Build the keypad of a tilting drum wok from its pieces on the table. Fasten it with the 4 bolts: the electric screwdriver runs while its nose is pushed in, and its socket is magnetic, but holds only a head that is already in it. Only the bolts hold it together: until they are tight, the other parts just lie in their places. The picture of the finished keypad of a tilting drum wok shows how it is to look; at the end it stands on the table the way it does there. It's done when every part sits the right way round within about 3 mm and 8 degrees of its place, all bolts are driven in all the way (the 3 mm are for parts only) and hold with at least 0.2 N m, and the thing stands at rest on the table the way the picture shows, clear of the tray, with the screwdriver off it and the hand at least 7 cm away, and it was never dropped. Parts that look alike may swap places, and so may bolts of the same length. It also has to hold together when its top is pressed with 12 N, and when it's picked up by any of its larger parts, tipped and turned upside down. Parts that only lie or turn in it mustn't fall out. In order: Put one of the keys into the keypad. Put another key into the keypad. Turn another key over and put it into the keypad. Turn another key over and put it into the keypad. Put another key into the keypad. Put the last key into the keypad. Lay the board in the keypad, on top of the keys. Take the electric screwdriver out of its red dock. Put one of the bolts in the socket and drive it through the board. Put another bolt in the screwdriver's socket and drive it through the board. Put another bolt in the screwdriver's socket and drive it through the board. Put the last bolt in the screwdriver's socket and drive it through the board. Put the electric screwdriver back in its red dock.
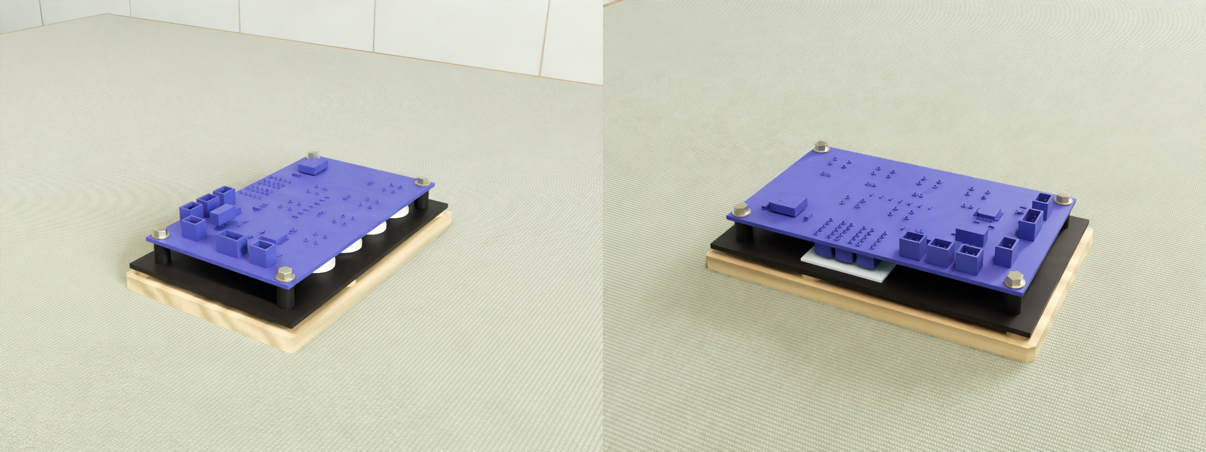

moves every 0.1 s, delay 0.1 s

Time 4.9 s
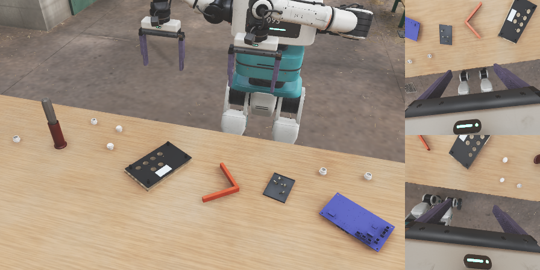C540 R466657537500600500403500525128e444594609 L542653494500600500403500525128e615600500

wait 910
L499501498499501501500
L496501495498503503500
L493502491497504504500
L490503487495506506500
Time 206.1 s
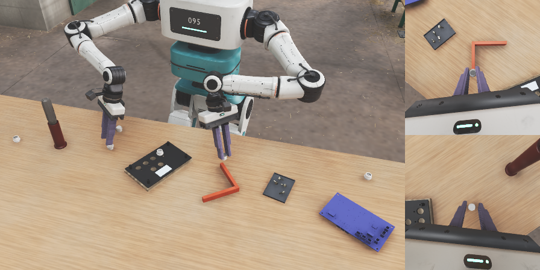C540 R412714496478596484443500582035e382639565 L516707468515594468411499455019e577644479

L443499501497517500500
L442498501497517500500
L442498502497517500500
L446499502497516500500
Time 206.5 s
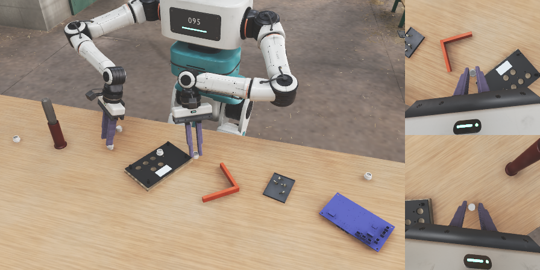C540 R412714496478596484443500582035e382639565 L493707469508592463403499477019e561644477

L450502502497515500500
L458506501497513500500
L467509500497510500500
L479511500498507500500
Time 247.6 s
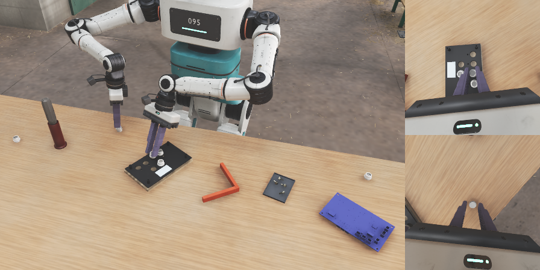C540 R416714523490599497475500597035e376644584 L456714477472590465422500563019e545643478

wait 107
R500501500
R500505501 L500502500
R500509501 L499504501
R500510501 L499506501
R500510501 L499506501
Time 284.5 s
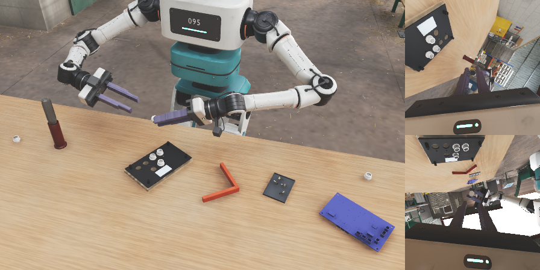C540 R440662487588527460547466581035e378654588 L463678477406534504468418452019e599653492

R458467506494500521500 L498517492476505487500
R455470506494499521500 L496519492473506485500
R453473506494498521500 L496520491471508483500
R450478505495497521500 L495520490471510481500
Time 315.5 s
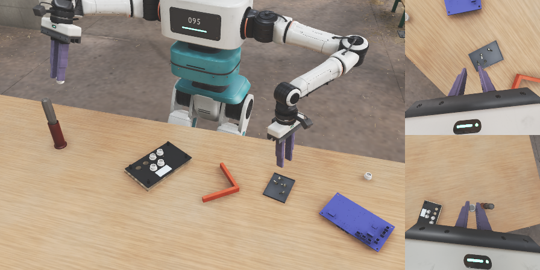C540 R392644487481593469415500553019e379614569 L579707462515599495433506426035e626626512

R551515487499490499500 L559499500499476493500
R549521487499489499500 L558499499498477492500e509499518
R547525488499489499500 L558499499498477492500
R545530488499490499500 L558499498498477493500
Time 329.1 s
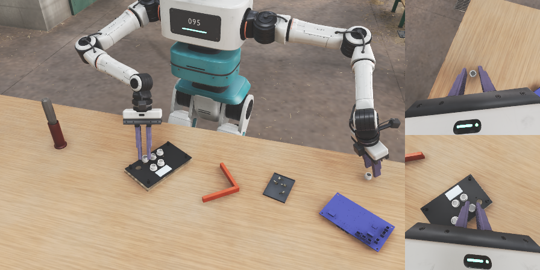C540 R451714472502590457400501497019e394648551 L651715460543590511526500403035e630624521

R500506499 L499509501
R500506500 L499509500
R501505500501500500500 L499508500
R500504500 L499507500
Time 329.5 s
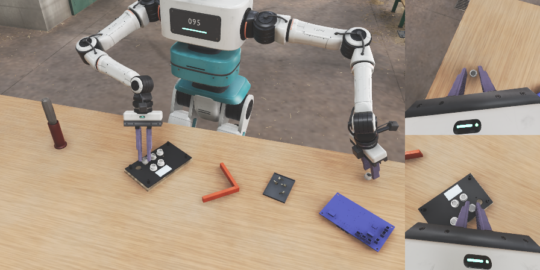C540 R451716472501590457400500497019e395649550 L651719461543590512526500404035e629625520

R500503500 L500505500
R500502500
R500502500 L500500500500500499465
R500501500
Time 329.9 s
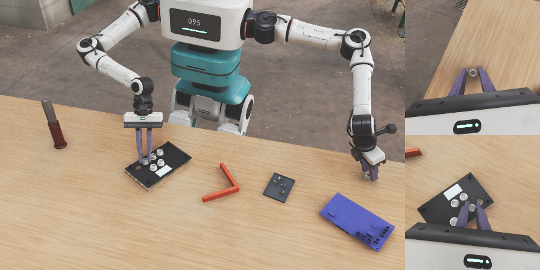C540 R451717472501591458400500497019e395649550 L651721461543590512526500404035e629625519

hold
hold
hold
hold
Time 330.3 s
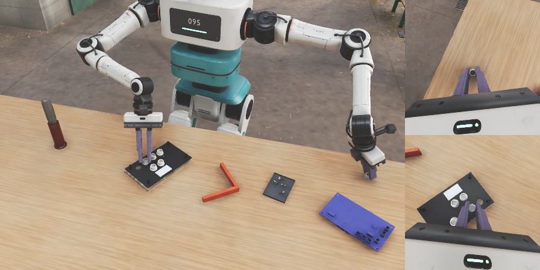C540 R451717472501591457400500497019e395649550 L651720461543589512526500404019e629626519

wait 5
Re499490497
hold
hold
hold
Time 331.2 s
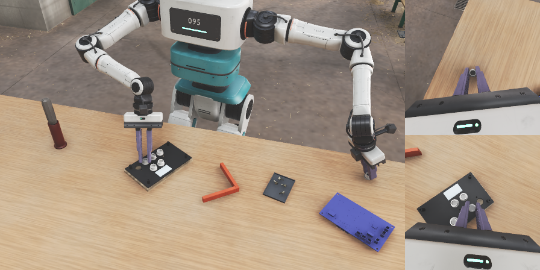C540 R451717472501591458400500497019e395647550 L651720461543589512526500404019e629625519

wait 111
R500501500500500500516
hold
hold
hold
hold
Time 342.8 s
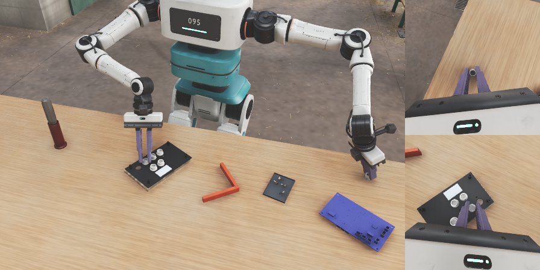C540 R451718472501591458400500497035e395647550 L651720461543589512526500404019e629625519

hold
R500499500
R500496500 L501497500
R499492500 L500493500
R498488501500501500500 L498487500
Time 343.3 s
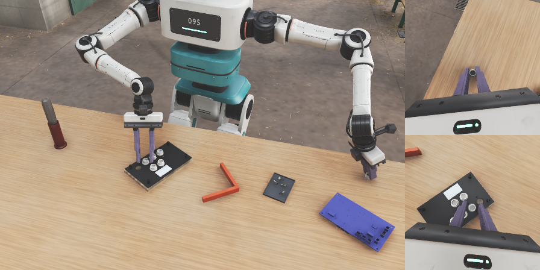C540 R451717472501591458400500497035e395646550 L651720461543589512526500404019e629625520

R495485503501502500500 L495484500501501501500
R488482507502505499500 L488483500502504502500
R481481512503508499500 L480484500502508503500
R473482518504512499500 L470487501503511505500
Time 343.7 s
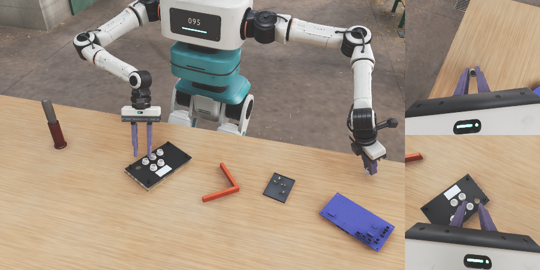C540 R447710474499591459400501503035e391642552 L647713461542590511522502402019e631623522

R466484523505515498500 L461491501504514506500
R459487527506517498500 L452495501505518507500
R456488529506519498500 L446498501505520508500
R457489529506519499500 L444500502505521508500
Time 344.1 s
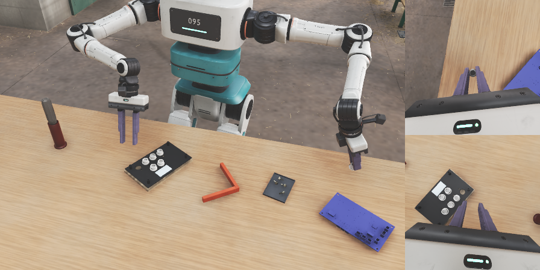C540 R431703485493594467404502526035e383638562 L629709461536593507497508400019e631623522

R459490527505518499500 L443501502504521508500
R466492523505516500500 L443501502504521508500
R473494517504512500500 L444499501503522508500
R482496511502508500500 L443500501503522508500
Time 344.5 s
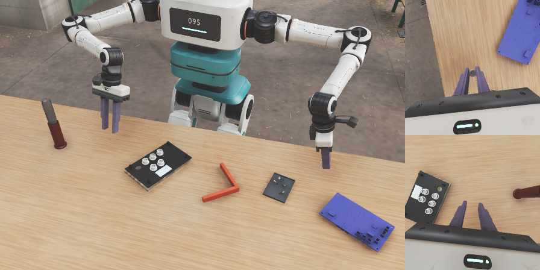C540 R415698496487596476414501550035e378635572 L604709462526596502464512407019e629625518

R489497508502505500500 L443500501502522507500
R495499504501503500500 L443500502502522507500
L444500502501522507500
L444499501500522507500e485507478
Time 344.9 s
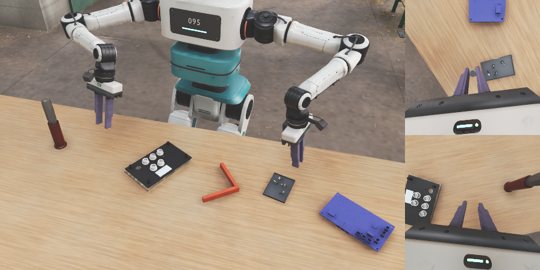C540 R411697498486597478417501556035e377634574 L578709462516599498434509426019e624629510

L443499501500522506500
L443499501499522506500
L444499502499523506500
L444499501498523506500
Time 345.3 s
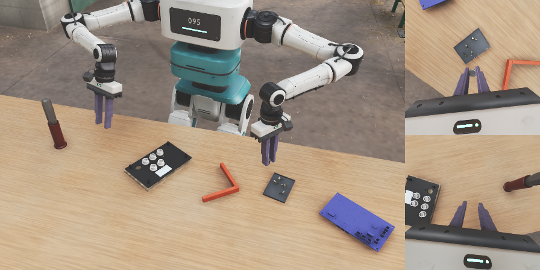C540 R411697498486597479417500556035e377634574 L557709463507600494414503448019e617632501

L443499501497522505500e474507476
L444499501497522505500
L444499501496523505500
L444499501496522505500
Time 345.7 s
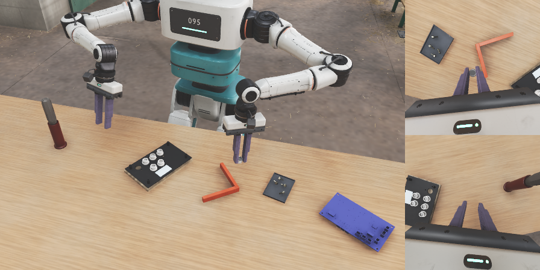C540 R411697498486597479417500556035e377634574 L529708463496599489401494485019e602637489

L444499501495522504500
L444499500494522504500
L444499501494522504500
L444499502494522504500
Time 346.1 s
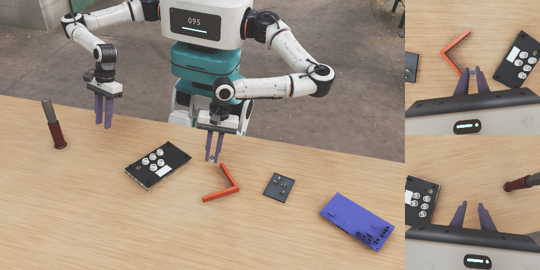C540 R411697498486597479417500556035e377634574 L504708464486598485403489520019e586640481

L443499502493522504500
L443499502492522503500
L444498502491521503500
L444497502491521503500
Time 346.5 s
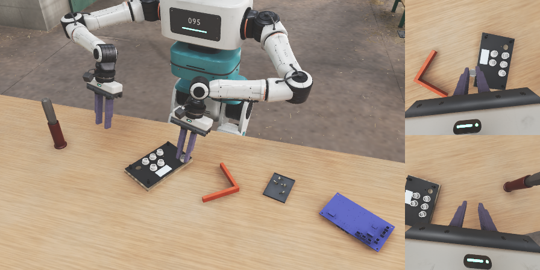C540 R411697498486597479417500556035e377634574 L478707465476595481416489552019e567642477

L444498502491521503500
L448500501491520503500
L454502500492517502500
L463507500493514502500
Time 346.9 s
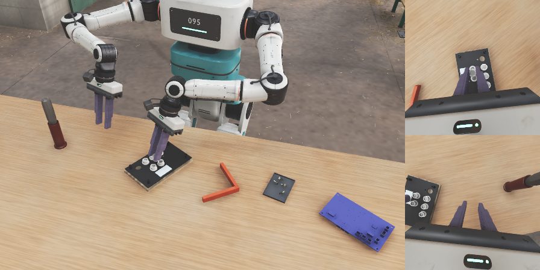C540 R411697498486597479417500556035e377634574 L457707466467592478434494575019e554642476

L472510500494510502500
L483512500497506501500
L492512500498503501500
L497510500
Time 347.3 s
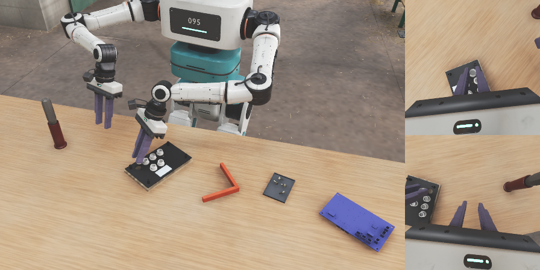C540 R411697498486597479417500556035e377634574 L444711466462590477447500585019e544645478

L499507500
hold
hold
L501500500
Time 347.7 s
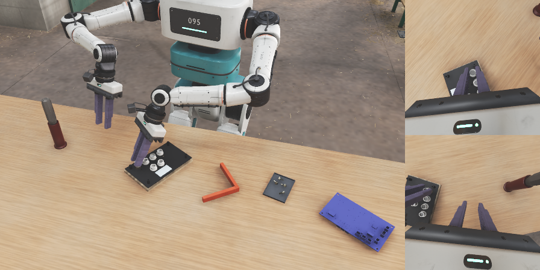C540 R411697498486597479417500556035e377634574 L443714466461589476448500585019e544646479

hold
hold
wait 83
L500501500500501500500
L499503500
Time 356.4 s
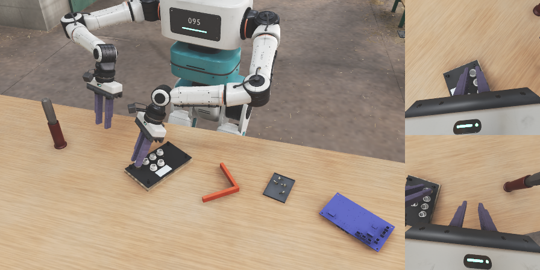C540 R411697498486597479417500556035e377634574 L443714466461589476448500585019e544646479

L499506500
L499506500501501500500
L500505499
L500504499
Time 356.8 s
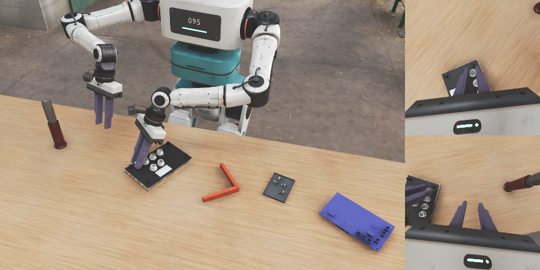C540 R411697498486597479417500556035e377634574 L443716466461589478449499586019e544647479

L500504500
L500504500
L500502500
hold
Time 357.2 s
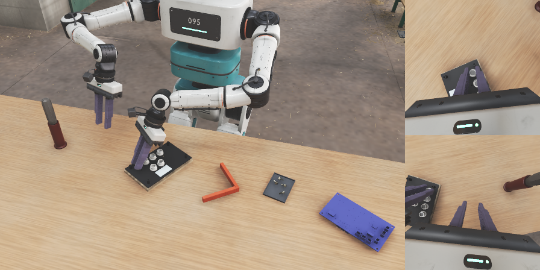C540 R411697498486597478417500556035e377634574 L443717466461589478449499586019e543647479

L500501500
hold
hold
Le498492498
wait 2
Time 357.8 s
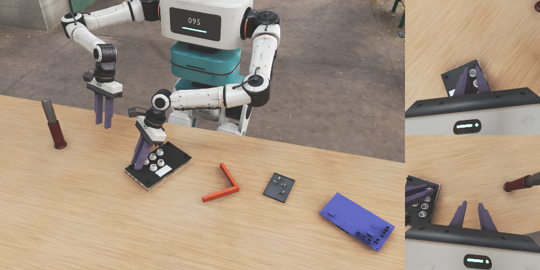C540 R411697498486597478417500556035e377634574 L443717466461589478449499586019e543645479

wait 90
L500501500500500500516
hold
hold
hold
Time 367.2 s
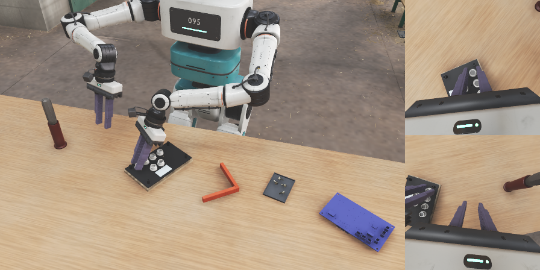C540 R411697498486597479417500556035e377634574 L443718466461589477449499586035e543645479

hold
L500497500
L500493500
L502489499
L505486498500499500500
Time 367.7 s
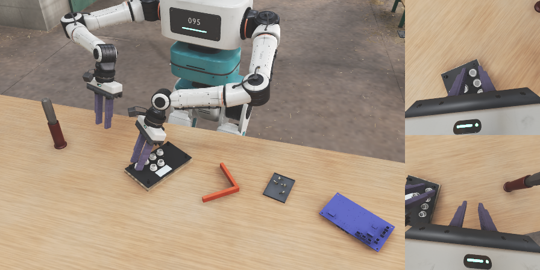C540 R411697498486597479417500556035e377634574 L443716466461589478449499586035e544644478

L512484495501496499500
L521485494503494499540
L532489491504491499540
L540492487505489499540
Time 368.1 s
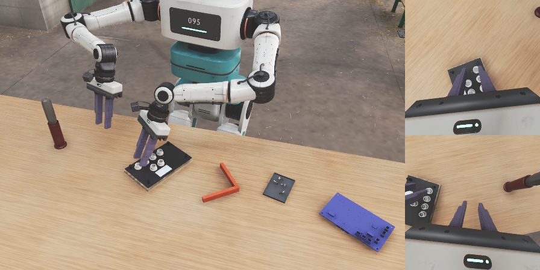C540 R411697498486597478417500556035e377634574 L450709463463590477443498582035e551640476

L547496485506487498540
L552499485506486498540
L554500484506485498540
L555501484506485497540
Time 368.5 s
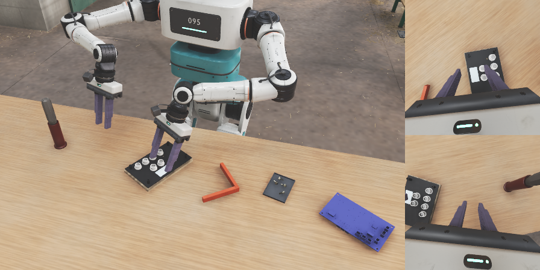C540 R411697498486597478417500556035e377634574 L472708457470593478427493568084e569638476

L555501484506485497533
L555500484506485498500
L555500483505484498500
L554500483505484497500
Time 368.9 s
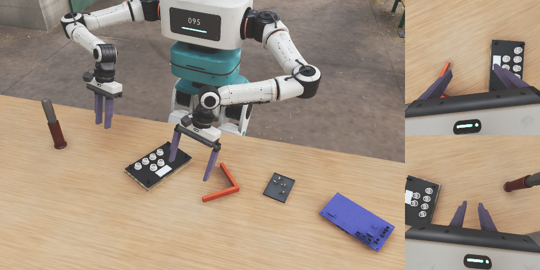C540 R411697498486597478417500556035e377634574 L496708450477595480413490549128e586636480

L553499483504485497500
L554499482504485497500
L555500483504484497500
L555499483503484497500
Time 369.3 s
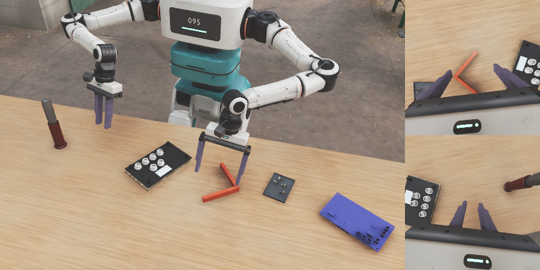C540 R411697498486597478417500556035e377634574 L517707443485597482405490529128e596635485

L555499483503484497500
L555500483503484497500
L555500483502484496500
L554499483502484496500
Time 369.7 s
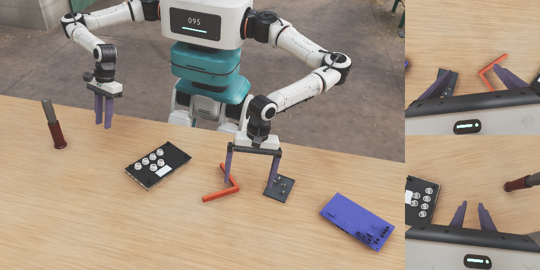C540 R411697498486597478417500556035e377634574 L545707434494599484400494501128e608632492

L555499483501484497500
L556500482501484497500
L556500483501484496500
L554499483501484496500
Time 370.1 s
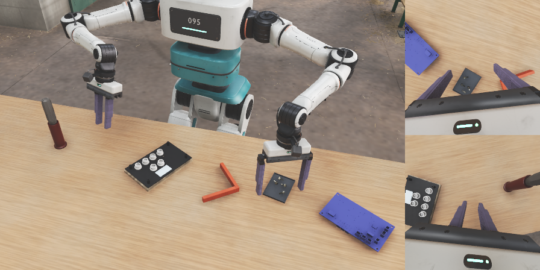C540 R411697498486597478417500556035e377634574 L569707427502599486403499477128e613631496

L554499484500484496500
L554499484499484496500e502496502
L555499483499484496500
L554499483499485496500
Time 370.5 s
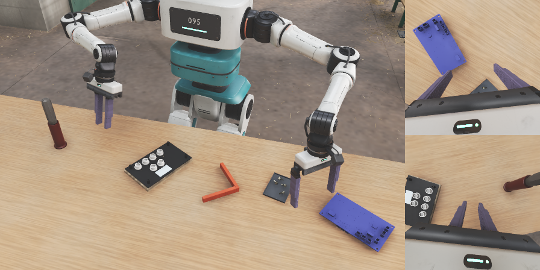C540 R411697498486597478417500556035e377633574 L593706420511599488411504454128e613630497

L550501485499486496500
L546503486499486496500
L538507488498489497500
L529511490498492497500
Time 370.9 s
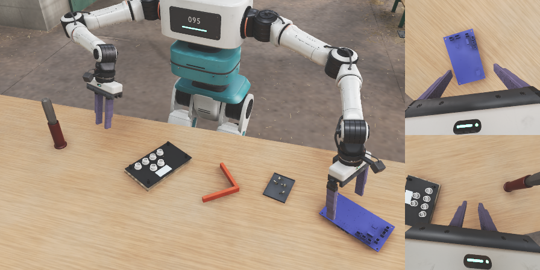C540 R411697498486597479417500556035e377633574 L615707413517598490424507436128e610631494

L518513493499495498500
L510514496500497499500
L504511498
L501508499
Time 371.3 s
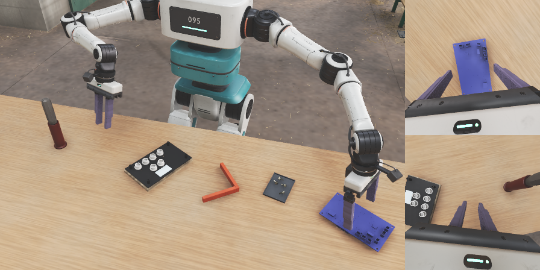C540 R411697498486597479417500556035e377633574 L622713411520598491429508430128e606634491

L500504500
L500502500
hold
hold
